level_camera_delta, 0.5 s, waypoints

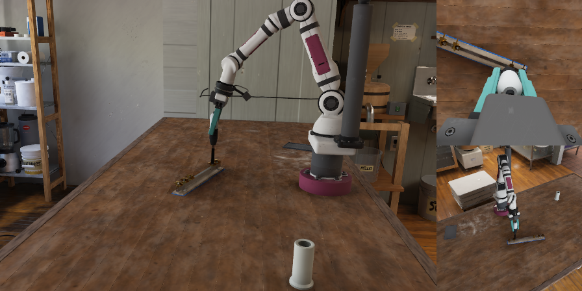R -13 310 1404, -25 97 5, 16 -1 99, 30. Camera 470, 1 25 97, 100 -2 0

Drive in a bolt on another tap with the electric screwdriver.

R500502500500500500490
